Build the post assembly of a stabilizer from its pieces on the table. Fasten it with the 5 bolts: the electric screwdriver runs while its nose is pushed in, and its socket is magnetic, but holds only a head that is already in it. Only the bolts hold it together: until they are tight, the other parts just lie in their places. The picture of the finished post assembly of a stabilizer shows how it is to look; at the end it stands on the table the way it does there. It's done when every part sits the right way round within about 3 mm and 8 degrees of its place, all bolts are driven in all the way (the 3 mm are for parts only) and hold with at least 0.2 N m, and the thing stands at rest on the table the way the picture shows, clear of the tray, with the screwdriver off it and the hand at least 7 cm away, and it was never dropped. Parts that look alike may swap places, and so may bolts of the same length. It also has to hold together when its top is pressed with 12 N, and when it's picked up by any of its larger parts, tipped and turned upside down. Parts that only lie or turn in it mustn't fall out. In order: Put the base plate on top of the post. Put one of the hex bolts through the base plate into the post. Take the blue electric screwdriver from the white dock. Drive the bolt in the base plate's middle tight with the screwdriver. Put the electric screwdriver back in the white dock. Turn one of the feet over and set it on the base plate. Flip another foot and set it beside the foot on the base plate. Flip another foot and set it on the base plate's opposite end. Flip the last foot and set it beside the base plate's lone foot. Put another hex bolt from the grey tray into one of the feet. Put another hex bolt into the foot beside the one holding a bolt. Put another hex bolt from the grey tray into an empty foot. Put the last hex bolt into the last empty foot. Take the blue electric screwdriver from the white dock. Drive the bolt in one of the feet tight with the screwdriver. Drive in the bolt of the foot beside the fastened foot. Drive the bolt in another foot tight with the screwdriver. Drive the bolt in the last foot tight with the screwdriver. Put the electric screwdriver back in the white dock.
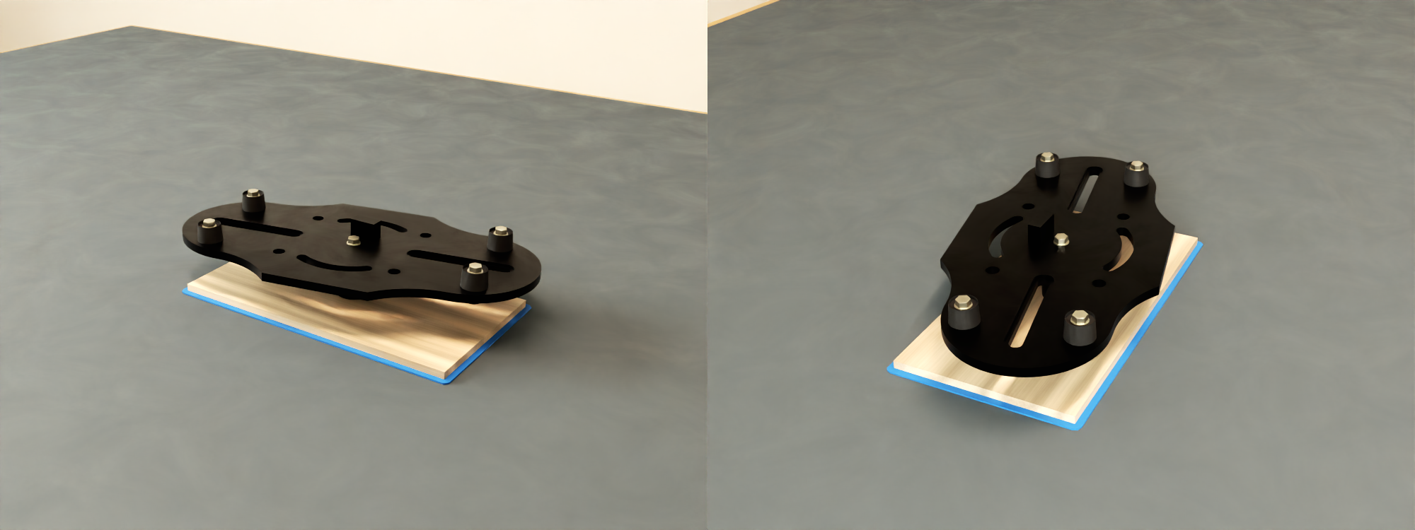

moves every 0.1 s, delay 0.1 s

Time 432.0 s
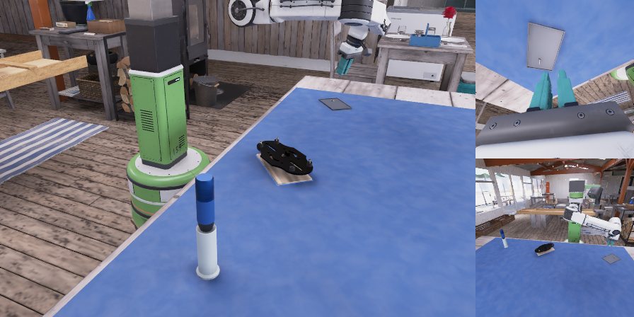C527 R612603648481595526419500441015e592531558

R501535535509512504500
R501533529508510503500
R500529521506508502500
R500525515505506502500
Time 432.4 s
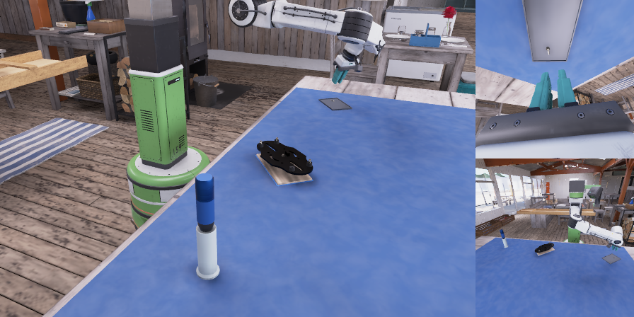C527 R613619664480589541410500457015e595548566

R500519509503504501500
R500513505502502500500
R500507502
hold
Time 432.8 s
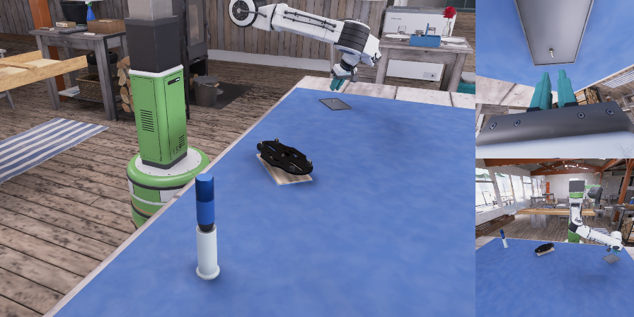C527 R612626668480587545408499461015e595553567

hold
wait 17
R499501500
R499503500500501500500
R500508500
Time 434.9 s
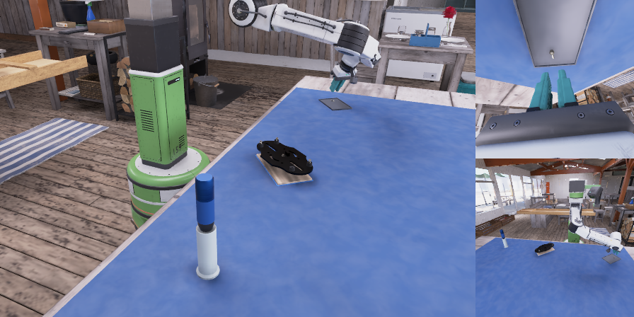C527 R612627668481587546408500462015e595554567

R501513499
R500518499500501500500e497515501
R499520500
R500518500
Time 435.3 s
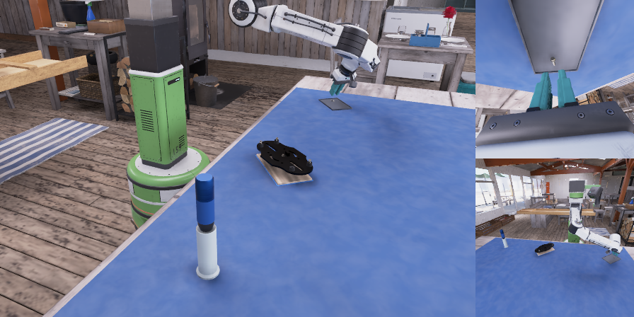C527 R613632668481587546407500463015e594557567

R501513500
R500508500
R500505500
R500503500
